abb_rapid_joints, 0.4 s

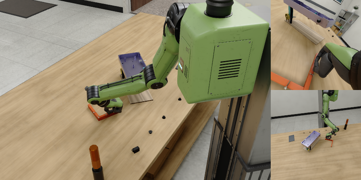R joints 6 26 67 -103 153, 314 -467 15, 7 -18 -98, -93 -36 0, 0, tips 17 41 106, 19 51 107, 7 44 66, -10 42 59. Torso joints 816. Base. Camera 367 640 937, -13 -80 -58, -98 18 -4
MoveAbsJ [6.2,26.3,66.9,-102.9,152.9], vmax, fine, tool0;
g_MoveTo 0.0;
Set_thumb [17.1,40.8,105.9];
Set_index [19.4,50.6,106.9];
Set_middle [6.6,44.4,66.1];
Set_ring [-10.0,41.5,59.1];
Set_torso [816.4];
Set_base [0.0,0.0,0.0];

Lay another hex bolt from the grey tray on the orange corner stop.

MoveAbsJ [6.7,26.4,65.9,-102.3,152.7], vmax, fine, tool0;
Set_thumb [17.7,43.1,105.0];
Set_index [20.0,48.1,105.3];
Set_middle [6.5,44.5,66.1];
Set_ring [-9.9,41.6,59.0];
Set_base [0.1,0.0,0.0];
